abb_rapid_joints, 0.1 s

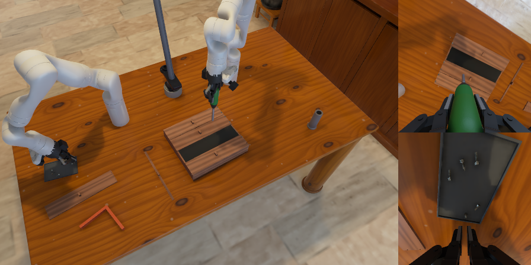R joints -43 42 35 113 -32 57 12, 217 -607 814, -2 34 -94, -100 -7 0, 8. L joints 25 17 -23 86 7 76 -79, 376 40 1075, 2 -2 -100, 50 -87 3, 38. Camera 1078 -391 1966, -51 27 -82, 45 89 1
T_ROB_R: MoveAbsJ [-43.2,42.0,34.6,112.7,-32.0,56.9,12.4], vmax, fine, tool0;
T_ROB_R: g_MoveTo 8.2;
T_ROB_L: MoveAbsJ [25.0,17.3,-23.3,86.1,6.7,76.3,-78.6], vmax, fine, tool0;
T_ROB_L: g_MoveTo 37.9;

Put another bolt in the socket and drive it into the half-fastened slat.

T_ROB_R: MoveAbsJ [-42.5,42.6,35.8,112.9,-33.3,56.7,13.8], vmax, fine, tool0;
T_ROB_R: g_MoveTo 9.0;
T_ROB_L: MoveAbsJ [25.1,17.3,-23.2,85.9,6.7,76.5,-78.6], vmax, fine, tool0;
T_ROB_L: g_MoveTo 0.0;
